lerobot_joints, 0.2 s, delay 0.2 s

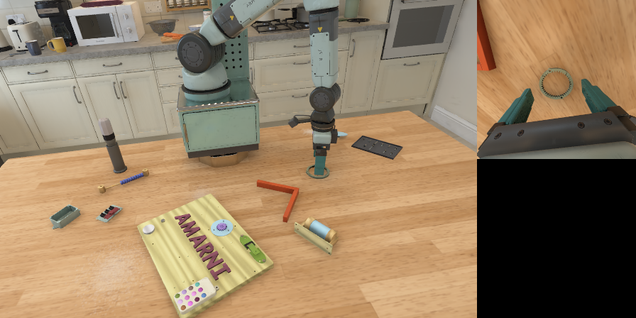R joints -61 51 -2 122 9 7 -20, 195 298 40, 0 0 -100, -95 32 0, 94. Camera 945 -31 575, -84 8 -54, 13 99 -7
{"j1.pos": -60.8, "j2.pos": 51.0, "j3.pos": -1.6, "j4.pos": 122.5, "j5.pos": 8.5, "j6.pos": 6.8, "j7.pos": -19.8, "grip.pos": 100}

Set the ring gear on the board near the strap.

{"j1.pos": -60.6, "j2.pos": 52.5, "j3.pos": -1.4, "j4.pos": 121.8, "j5.pos": 8.5, "j6.pos": 6.0, "j7.pos": -19.8, "grip.pos": 94}
